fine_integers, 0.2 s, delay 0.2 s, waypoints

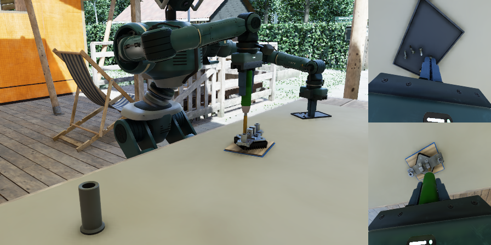R 437 -84 191, 1 0 -100, 0 -100 0, 31. L 447 453 15, 0 0 -100, 98 -22 0, 3. Base. Camera 1005 -1003 379, -65 71 -26, 74 67 -1
43714,-8441,19147,31405,36,127,3147,44723,45266,1500,24550,19593,26,274,0,0,0

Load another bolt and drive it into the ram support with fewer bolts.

43813,-8414,18647,31384,9,35,0,44814,45297,1454,24652,19460,-34,20,2,7,0
